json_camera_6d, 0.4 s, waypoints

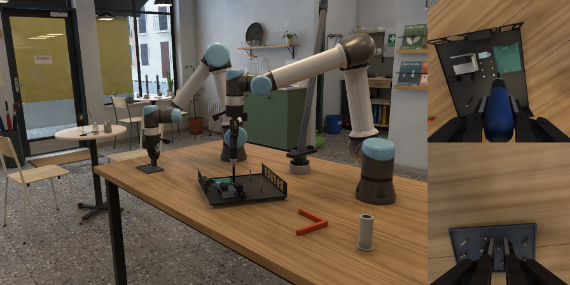R -317 102 1970, 3 97 22, 53 17 -83, 12. L 89 -13 1600, 1 98 22, -3 -22 97, 32. Camera 567, -3 -97 -22
{"right": {"position": [-0.317, 0.102, 1.970], "rotation": [0.847, -0.142, 0.512, 0.531, 0.171, -0.830], "gripper": 0.012}, "left": {"position": [0.089, -0.013, 1.600], "rotation": [-1.000, 0.011, -0.027, -0.029, -0.221, 0.975], "gripper": 0.032}}

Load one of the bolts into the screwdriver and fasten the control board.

{"right": {"position": [-0.317, 0.102, 1.970], "rotation": [0.846, -0.144, 0.513, 0.532, 0.171, -0.829], "gripper": 0.012}, "left": {"position": [0.089, -0.007, 1.601], "rotation": [-1.000, 0.009, -0.027, -0.029, -0.220, 0.975], "gripper": 0.000}}
